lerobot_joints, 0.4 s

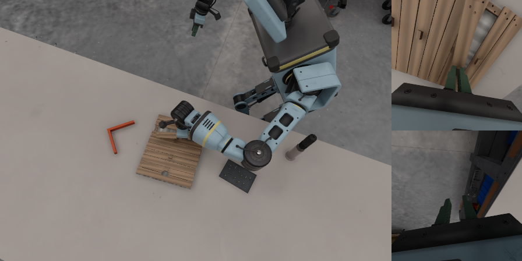R joints 143 65 -101 133 -91 85 79, 433 -271 928, 24 -1 -97, 19 98 3, 28. L joints 112 46 -82 93 84 -91 -145, 556 265 828, -1 -1 -100, -20 -98 1, 7. Torso joints 338. Base. Camera 610 707 1811, -10 -42 -90, -99 15 5
{"right_j1.pos": 142.9, "right_j2.pos": 64.6, "right_j3.pos": -101.4, "right_j4.pos": 132.6, "right_j5.pos": -91.5, "right_j6.pos": 84.7, "right_j7.pos": 78.7, "right_grip.pos": 25, "left_j1.pos": 112.0, "left_j2.pos": 45.9, "left_j3.pos": -81.7, "left_j4.pos": 93.3, "left_j5.pos": 84.0, "left_j6.pos": -91.3, "left_j7.pos": -145.0, "left_grip.pos": 6, "t1.pos": 338.1, "forward.pos": 0.0, "left.pos": 0.0, "turn_left.pos": 0.0}

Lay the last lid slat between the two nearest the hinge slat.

{"right_j1.pos": 142.9, "right_j2.pos": 64.6, "right_j3.pos": -101.4, "right_j4.pos": 132.6, "right_j5.pos": -91.4, "right_j6.pos": 84.7, "right_j7.pos": 78.7, "right_grip.pos": 25, "left_j1.pos": 111.2, "left_j2.pos": 40.1, "left_j3.pos": -83.1, "left_j4.pos": 87.9, "left_j5.pos": 82.4, "left_j6.pos": -89.6, "left_j7.pos": -156.9, "left_grip.pos": 0, "t1.pos": 338.0, "forward.pos": -0.1, "left.pos": 0.2, "turn_left.pos": 0.0}
